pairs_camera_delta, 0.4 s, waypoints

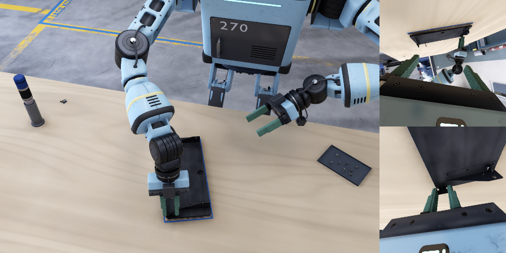R -55 243 1039, 3 90 44, 100 -6 5, 24. L 202 -6 1108, -86 51 9, 11 36 -92, 110. Base. Camera 959, 1 -69 -72

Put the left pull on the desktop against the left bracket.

R: position x=-1 y=+0 z=+1 rotation rx=+0.0 ry=+0.0 rz=-0.1 grip=-6 | L: position x=+0 y=+0 z=+0 | base forward=+0 left=+0 turn_left=+0.0
